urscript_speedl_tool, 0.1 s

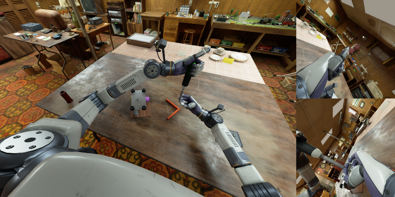R 174 459 382, -98 -20 0, 0 0 100, 0, tips 18 40 106, 19 54 108, 6 45 63, -10 43 56, -22 42 51. L 235 233 343, 80 3 -60, -60 4 -80, 0, tips 65 -95 79, 22 -35 63, 5 -32 65, -11 -31 64, -28 -42 73. Base. Head 22 49. Camera 649, 0 76 65, 100 0 0

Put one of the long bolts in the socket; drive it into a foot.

speedl(in_tool([-0.005, 0.000, 0.004, 0.00, 0.00, 0.00]), a=5) # right
rq_move(255) # right
set_thumb([0.002, -0.021, 0.001]) # right
set_index([-0.001, 0.020, 0.001]) # right
set_middle([0.000, 0.000, 0.000]) # right
set_ring([0.011, -0.001, 0.007]) # right
set_little([0.000, 0.000, 0.000]) # right
speedl(in_tool([0.000, 0.000, 0.000, 0.00, 0.00, 0.00]), a=5) # left
rq_move(255) # left
set_thumb([0.000, 0.000, 0.000]) # left
set_index([0.000, 0.000, 0.000]) # left
set_middle([0.000, 0.000, 0.000]) # left
set_ring([0.000, 0.000, 0.000]) # left
set_little([0.000, 0.000, 0.000]) # left
set_base([0.000, 0.000, 0.00])
set_head([0.00, 0.00])
